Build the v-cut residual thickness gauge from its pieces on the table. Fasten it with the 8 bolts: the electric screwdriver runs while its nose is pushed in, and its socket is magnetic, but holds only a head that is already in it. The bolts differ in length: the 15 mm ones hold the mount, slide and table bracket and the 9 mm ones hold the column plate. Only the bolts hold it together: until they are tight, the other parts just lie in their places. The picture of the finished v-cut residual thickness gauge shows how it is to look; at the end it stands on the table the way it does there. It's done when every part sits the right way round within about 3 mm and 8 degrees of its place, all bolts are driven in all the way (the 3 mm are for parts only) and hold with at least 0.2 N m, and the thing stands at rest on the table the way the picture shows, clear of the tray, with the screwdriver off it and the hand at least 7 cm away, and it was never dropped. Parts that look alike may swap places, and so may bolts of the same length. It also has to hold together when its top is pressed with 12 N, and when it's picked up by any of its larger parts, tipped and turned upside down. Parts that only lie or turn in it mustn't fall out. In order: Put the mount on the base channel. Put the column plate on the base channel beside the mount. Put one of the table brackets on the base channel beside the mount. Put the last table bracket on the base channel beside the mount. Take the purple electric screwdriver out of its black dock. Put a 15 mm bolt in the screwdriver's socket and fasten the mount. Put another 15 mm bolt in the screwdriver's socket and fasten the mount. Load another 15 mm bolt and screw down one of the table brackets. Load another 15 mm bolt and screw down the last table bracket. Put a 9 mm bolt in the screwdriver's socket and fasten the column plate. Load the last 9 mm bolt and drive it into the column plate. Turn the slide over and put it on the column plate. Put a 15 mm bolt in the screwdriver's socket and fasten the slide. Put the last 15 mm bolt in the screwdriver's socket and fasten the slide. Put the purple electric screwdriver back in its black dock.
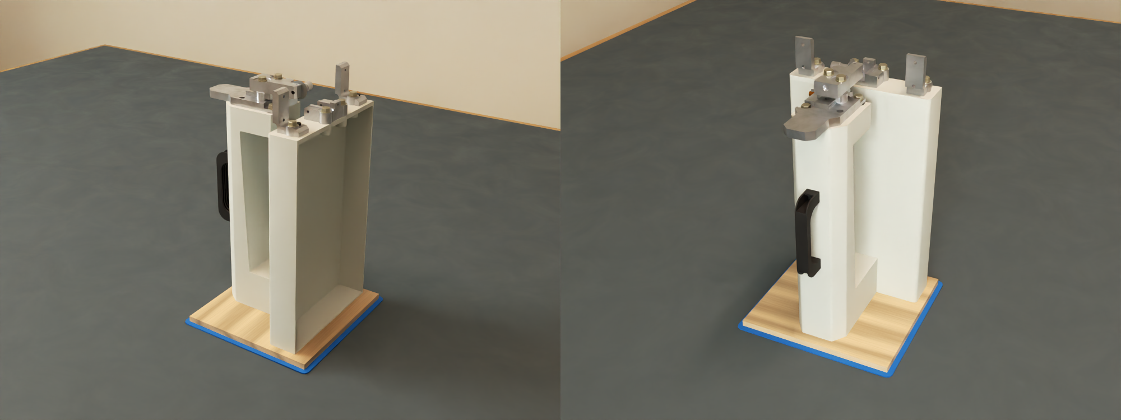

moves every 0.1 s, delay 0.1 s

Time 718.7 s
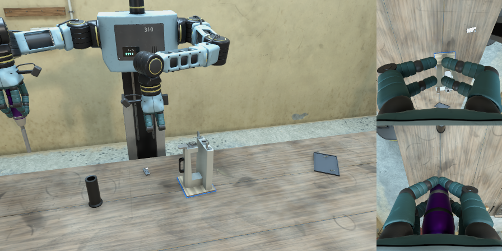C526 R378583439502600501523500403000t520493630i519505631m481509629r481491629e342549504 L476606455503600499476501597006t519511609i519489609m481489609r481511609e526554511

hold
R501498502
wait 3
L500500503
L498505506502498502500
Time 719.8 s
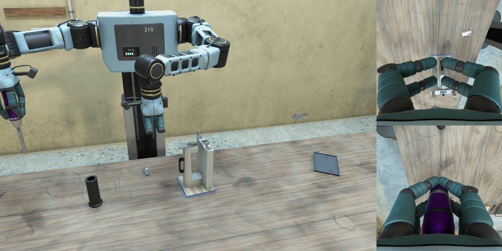C526 R376584439502600501523500403000t520493630i519505631m481509629r481491629e342549505 L473610458497600505470494595006t519511609i519489609m481489609r481511609e526557511

L467541546530472521500e503529506
L461539552537465523500e504533509
L456535553544458524500e504537512
L451526548550451523500e504538515
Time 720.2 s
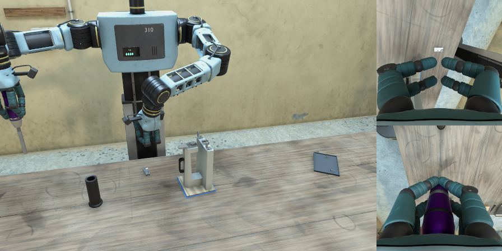C526 R376584439502600501523500403000t520493630i519505631m481509629r481491629e342549505 L460625475464587534447451569006t519511609i519489609m481489609r481511609e528568514

L446514537556446522500e503537516
L443501518560441520500e502532515
L442489494563437517500e500524512
L444480469566435514500e497514507
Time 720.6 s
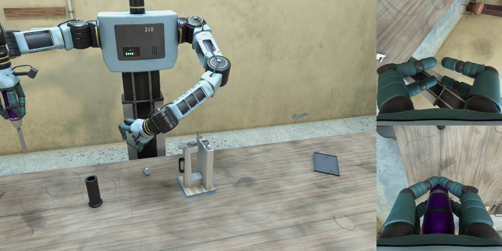C526 R376584439502600501523500403000t520493630i519505631m481509629r481491629e342549505 L439628485420545540446417485006t519511609i519489609m481489609r481511609e529578519

L451477449569434511500e495504501
L462482438571434507500e494496495
L476496439572436503500e493489492
L490514451573438499500
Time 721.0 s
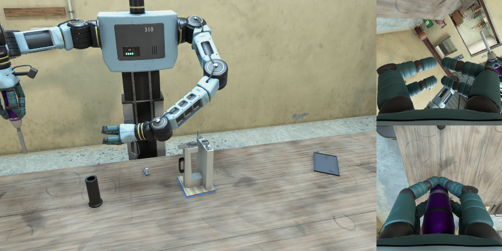C526 R376584439502600501523500403000t520493630i519505631m481509629r481491629e342549505 L422621466402519493499462407006t519511609i519489609m481489609r481511609e527578518

L505533469573441495500
L518548491571443491500e491482490
L529557513568446486500
L538559534563449482500
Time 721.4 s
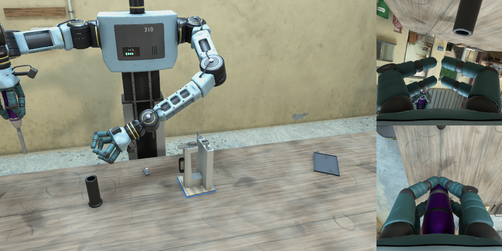C526 R376584439502600501523500403000t520493630i519505631m481509629r481491629e342549505 L423630454419542459555531423006t519511609i519489609m481489609r481511609e525574516

L544555550558453478500e490482491
L548546561552458475500e490482492
L549534565545464473500e489482492
L546523564538470474500e490485494
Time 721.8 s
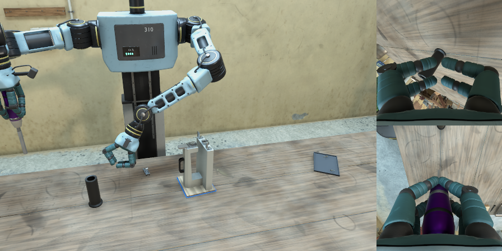C526 R376584439502600501523500403000t520493630i519505631m481509629r481491629e342549505 L440652470461587471590542505006t519511609i519489609m481489609r481511609e522567513

L541513558531475475500
L535506548524481479500e492492496
L526501537517486483500
L517500524511492489500
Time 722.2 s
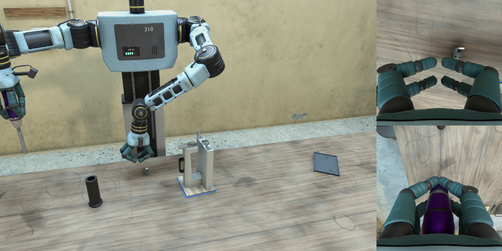C526 R376584439502600501523500403000t520493630i519505631m481509629r481491629e342549505 L452658488488599495591513539006t519511609i519489609m481489609r481511609e521564512

L509499513
hold
L502499502501500499500
hold
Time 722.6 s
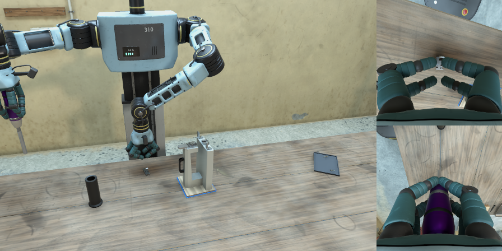C526 R376584439502600501523500403000t520493630i519505631m481509629r481491629e342549505 L457658494497600504589501546006t519511609i519489609m481489609r481511609e521563511

hold
hold
Lt500505500i500495500m500495500r500505500
L500503502t500510500i500491500m500491500r500509500
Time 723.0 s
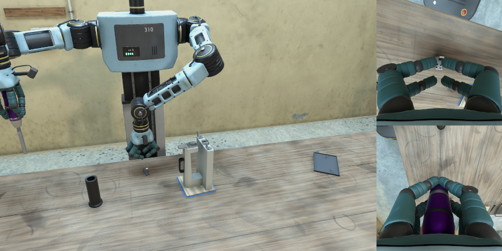C526 R376584439502600501523500403000t520493630i519505631m481509629r481491629e342549505 L457658494497600504589500546007t519511609i519488609m481488609r481512609e520563511

L500506502
L501512502r500506500
L501516502
L501519502
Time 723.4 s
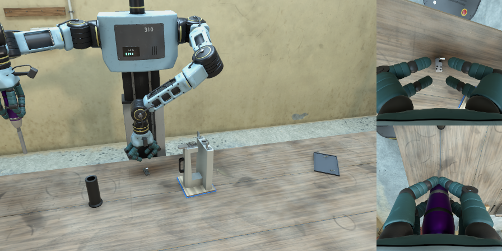C526 R376584439502600501523500403000t520493630i519505631m481509629r481491629e342549505 L457660494497600505589500546024t519520609i519480609m481480609r481520609e520565511

L501519502
L501515502
L501510502
L501505501
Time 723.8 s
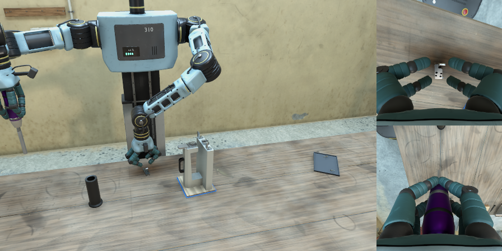C526 R376584439502600501523500403000t520493630i519505631m481509629r481491629e342549505 L457667494498600505589500546025t519520609i519480609m481480609r481520609e518569512

hold
hold
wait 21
L501502501
L501504501e496500500
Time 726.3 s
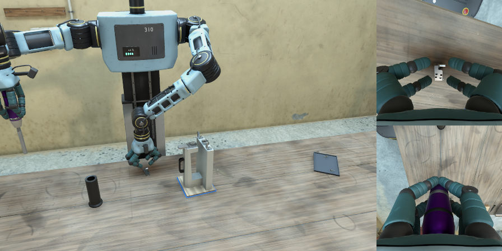C526 R376584439502600501523500403000t520493630i519505631m481509629r481491629e342549505 L457668494497600504589500546025t519520609i519480609m481480609r481520609e518570513

L501509501
L501512500499499500500
L500514500
L501513501
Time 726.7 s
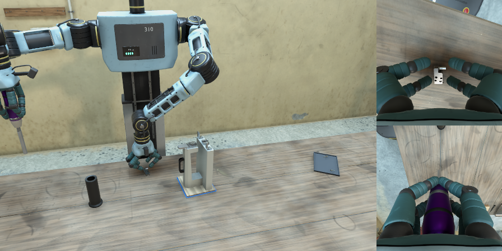C526 R376584439502600501523500403000t520493630i519505631m481509629r481491629e342549505 L457672494498600504589500546025t519520609i519480609m481480609r481521609e516572513

L501511501
L501508501
L501505501
hold
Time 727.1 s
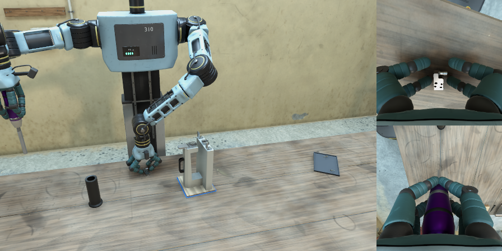C526 R376584439502600501523500403000t520493630i519505631m481509629r481491629e342549505 L457675494498600504588500547025t519520609i519480609m481480609r481520609e515574514

hold
L500501502500500501500
hold
Lm500499501
hold
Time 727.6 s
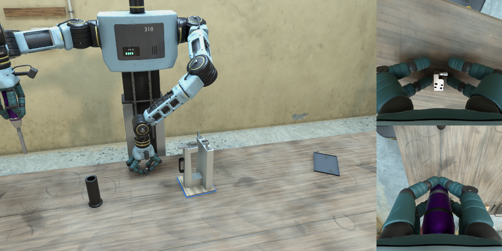C526 R377584439502600501523500403000t520493630i519505631m481509629r481491629e342549505 L457675494497600503588501547025t519520609i519480609m481480609r481520609e515574514

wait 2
Lr500500501
L501500502
Lt500495500i500505500m500504501r500496501
hold
Li500505500m500505500r500495500
Lt500495500i500505500m500505500r500495500
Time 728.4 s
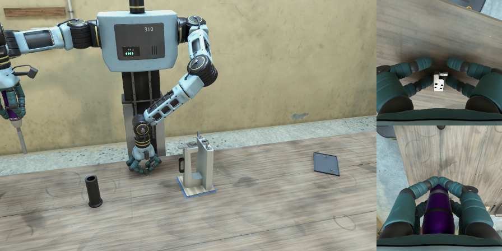C526 R376584439502600501523500403000t520493630i519505631m481509629r481491629e342549505 L457675494497600504588501547017t519516609i519484609m481483609r481517609e515574514

Lt500495500i500505500m500505500r500495500
Lt500495500i500505500m500499500r500500501
Lt500495500i500505500m500499500r500501500
Lt500495500i500505500
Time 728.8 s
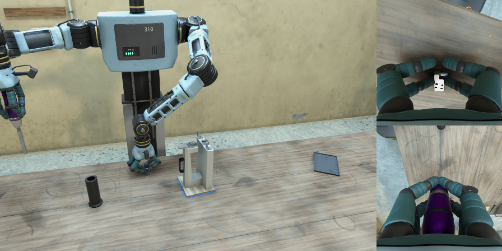C526 R376584439502600501523500403000t520493630i519505631m481509629r481491629e342549505 L457675494497600504588501547007t519511609i519488609m481486609r481515609e515574514

Lt500495500i500505500
Lt500496500i500505500
Lt500500499i500501498m500502499r500498499
Lt500499498i500503497m500505498r500495498
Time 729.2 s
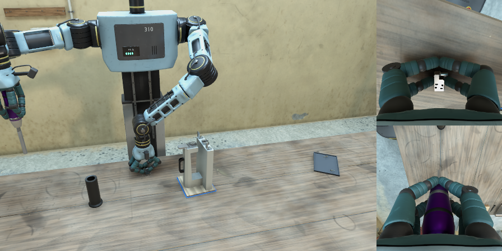C526 R376584439502600501523500403000t520493630i519505631m481509629r481491629e342549505 L457675494497600504588501547000t519507608i519493608m481486608r481514608e515574514

Lt500498497i500505495m500507496r500493496
Lt500497497m500507496r500493496
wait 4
Lt500498499
L500499501
L500498501
L500497501
L501496501
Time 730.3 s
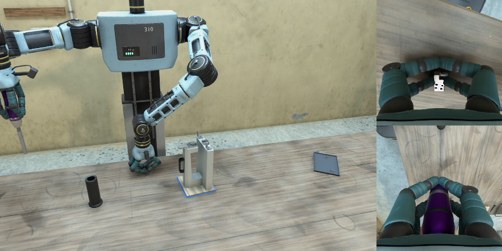C526 R376584439502600501523500403000t520493630i519505631m481509629r481491629e342549505 L457675494497600504588501547000t519506607i519494607m481486608r481514608e515574514

L501496501
L501496501
L501495501
L501494501
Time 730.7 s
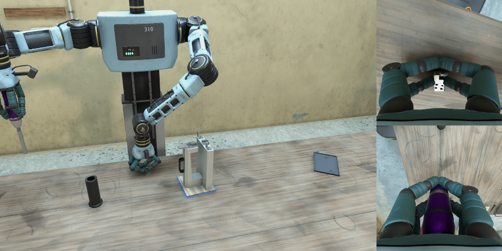C526 R376584439502600501523500403000t520493630i519505631m481509629r481491629e342549505 L457674494497600504588501547000t519506607i519494607m481486608r481514608e516573514

L501494501
hold
L500497501
hold
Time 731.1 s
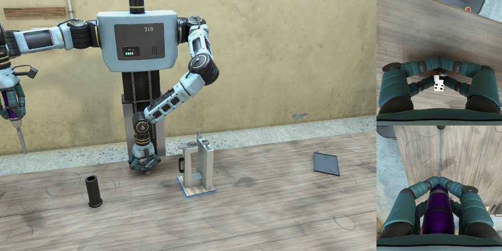C526 R376584439502600501523500403000t520493630i519505631m481509629r481491629e342549505 L457672494497600504588501547000t519506607i519494607m481486608r481514608e516572513

L500499501
hold
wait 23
L501498501499499501500
L501497501499497503500
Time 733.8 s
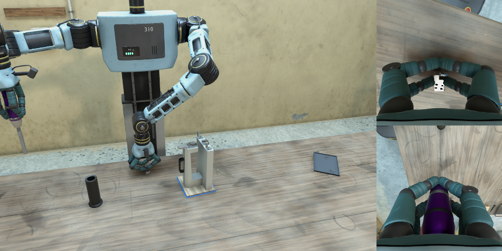C526 R376584439502600501523500403000t520493630i519505631m481509629r481491629e342549505 L457672494497600504588501547000t519506607i519494607m481486608r481514608e516572513

L501496501499494506500
L500495501498491509500
L500494501498488512500
L499492500498486514500e524498504
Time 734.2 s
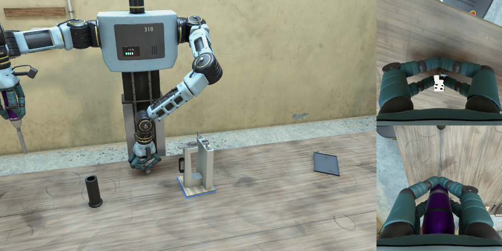C526 R376584439502600501523500403000t520493630i519505631m481509629r481491629e342549505 L457671494489599501584508553000t519506607i519494607m481486608r481514608e520572514

L499492500499485516500
L498492499499484517500
L498492499499484518500
L498492498500484518500
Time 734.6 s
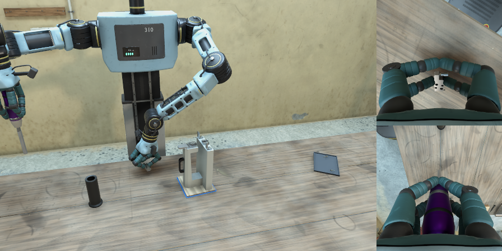C526 R376584439502600501523500403000t520493630i519505631m481509629r481491629e342549505 L456668493472596496570524567000t519506607i519494607m481486608r481514608e529572516

L498493498501484519500
L497493498501485519500
L496494498502485519500
L496494498503486519500
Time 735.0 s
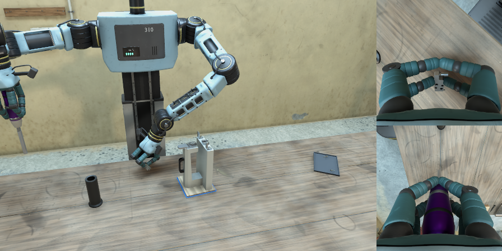C526 R376584439502600501523500403000t520493630i519505631m481509629r481491629e342549505 L454666492451586489547537580000t519506607i519494607m481486608r481514608e539576523

L496495499504486519500e514510514
L496495499504486520500
L495495499505487520500
L494495499505487520500
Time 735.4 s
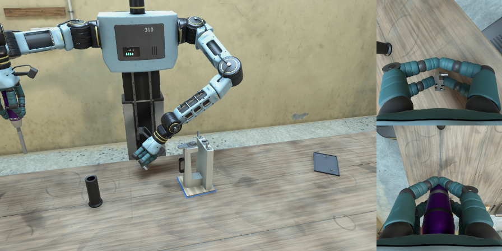C526 R376584439502600501523500403000t520493630i519505631m481509629r481491629e342550505 L452664491436576484527541587000t519506607i519494607m481486608r481514608e543578526

L494495498506488520500
L494496498506488521500
L494496498507489521500
L495496499507490521500
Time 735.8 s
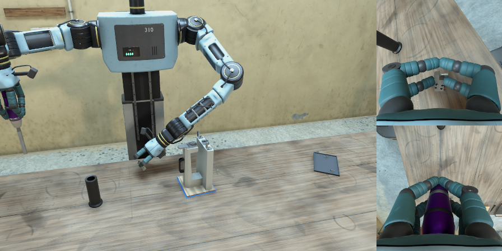C526 R376584439502600501523500403000t520493630i519505631m481509629r481491629e342550505 L449663490421558479502537593000t519506607i519494607m481486608r481514608e546589537

L495496498507491521500
L495496498508491522500
L495497498508492522500
L494497498509492522500
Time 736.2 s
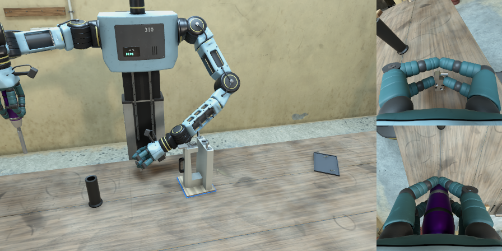C526 R376584439502600501523500403000t520493630i519505631m481509629r481491629e342550504 L446661489412539475485526595000t519506607i519494607m481486608r481514608e541602551

L493498498509493521500
L493499498509494521500
L495500498508495519500
L496501498507496517500
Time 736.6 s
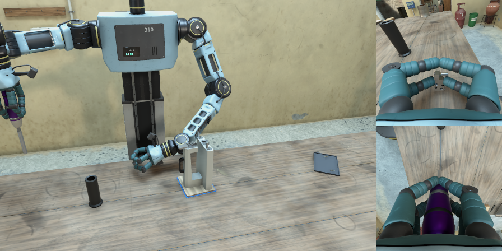C526 R376584439502600501523500403000t520493630i519505631m481509629r481491629e342550504 L444661488406522472474512596000t519506607i519494607m481486608r481514608e534608556

L496502498505497513500
L497503499504498510500
L498504500503499506500e483504499
L500504501
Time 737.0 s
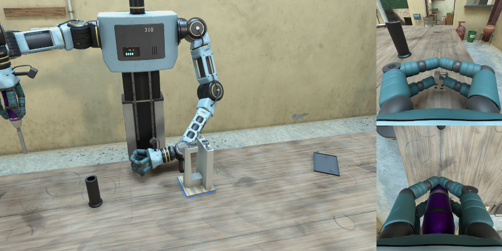C526 R376584439502600501523500403000t520493630i519505631m481509629r481491629e342550504 L443661487405509470470501595000t519506607i519494607m481486608r481514608e526611557

L502504501
L503504502
L506504502500500499500
L507503503501500498500
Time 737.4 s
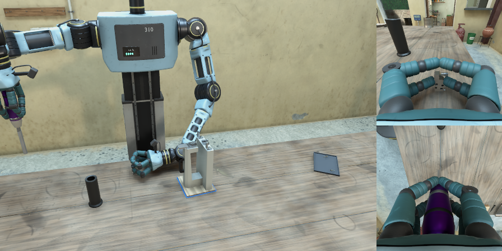C526 R376584439502600501523500403000t520493630i519505631m481509629r481491629e342549504 L443663487405508470470500595000t519506607i519494607m481486608r481514608e523612557

L509503504
L509503505501500498500
L509505505500500497500
L509506504501500496500
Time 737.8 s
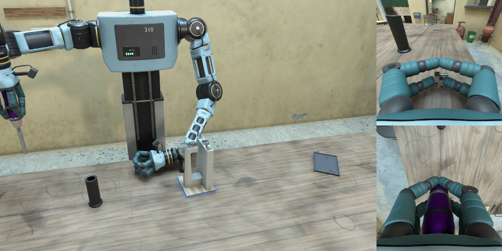C526 R376584439502600501523500403000t520493630i519505631m481509629r481491629e342549504 L446664488405511470470500595000t519506607i519494607m481487608r481513608e526612558

L507506503501500495500
L505505502502500494500m500505497
L504506501503500491500
L502505501503500488500
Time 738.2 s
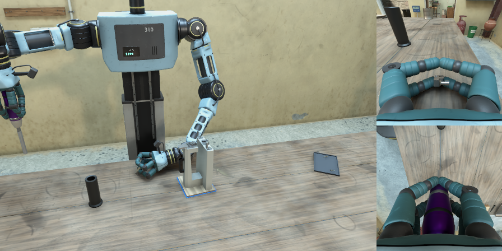C526 R376584439502600501523500403000t520493630i519505631m481509629r481491629e342549504 L448667488406517470470500595000t519506607i519494607m481488607r481512607e528611559

L501504501504500487500
L500503501504500487500
L500502501503500489500
L500500500502500492500
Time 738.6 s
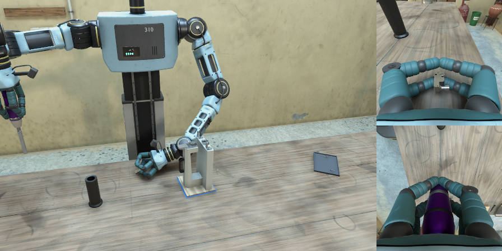C526 R376584439502600501523500403000t520493630i519505631m481509629r481491629e342549504 L448668488410532472470500595000t519506607i519494607m481488607r481511607e533609557

hold
L500499501
hold
hold
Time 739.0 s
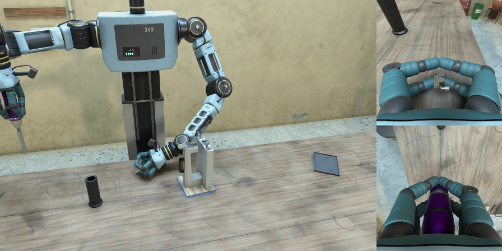C526 R376584439502600501523500403000t520493630i519505631m481509629r481491629e342549504 L448669488412538472470500595000t519506607i519494607m481488607r481511607e535607555

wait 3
Lt500501499i500501498m500501499r500499499
Lt500507501i500493500m500496501r500504501
Lt500511501i500487501m500492502r500508502
Lt500512502i500487502m500492502r500508502
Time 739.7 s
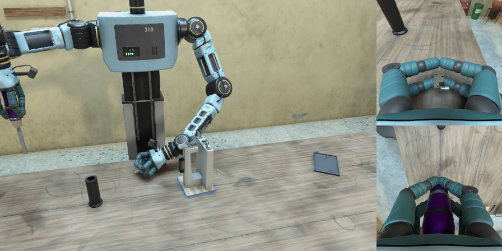C526 R376584439502600501523500403000t520493630i519505631m481509629r481491629e342549504 L448669488412538472470500595003t519510608i519491607m481487607r481513607e535607555

hold
Li500495501
hold
hold
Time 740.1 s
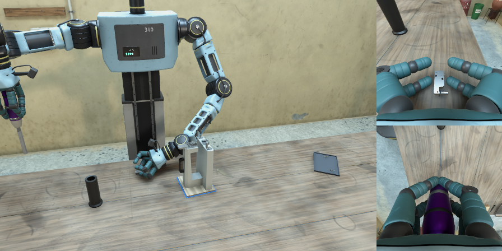C526 R376584439502600501523500403000t520493630i519505631m481509629r481491629e342549504 L448669488412538472470500595023t519520609i519480609m481480609r481520609e535607555

L502499502
L503498502
L506496503
L508494504
L511490505
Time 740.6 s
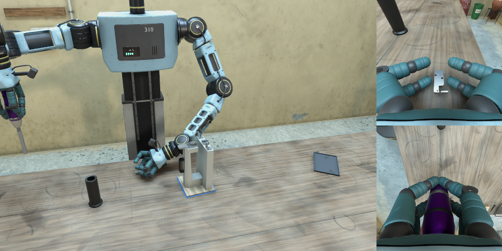C526 R376584439502600501523500403000t520493630i519505631m481509629r481491629e342549504 L449668488412538472470500595024t519520609i519480609m481480609r481520609e536607555

L512486505500500500500
L512485504e517490500
L510488503
L506493503
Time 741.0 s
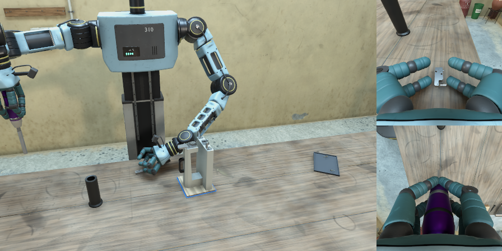C526 R376584439502600501523500403000t520493630i519505631m481509629r481491629e342549504 L453664490412538472470500595024t519520609i519480609m481480609r481520609e543603556

L503496502
hold
hold
hold
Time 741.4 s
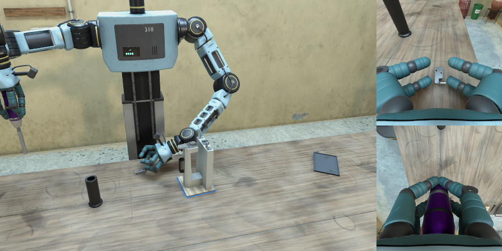C526 R376584439502600501523500403000t520493630i519505631m481509629r481491629e342549505 L454663490412538472470500595024t519520609i519480609m481480609r481520609e543603557

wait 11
L501499501499500499500
L501498500498501498500
L501498500497502497500
L500498501496503497500
L500497502494504496500
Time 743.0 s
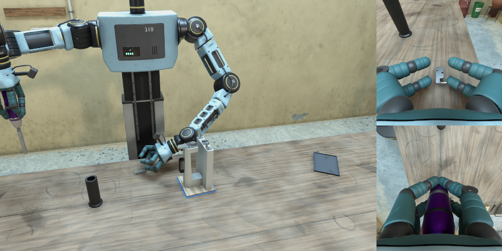C526 R376584439502600501523500403000t520493630i519505631m481509629r481491629e342549505 L454663490412539472471502596024t519520609i519480609m481480609r481520609e544602556

L500496502492505494500
L501495501490506492500
L501495501489506491500
L501494501487507491500
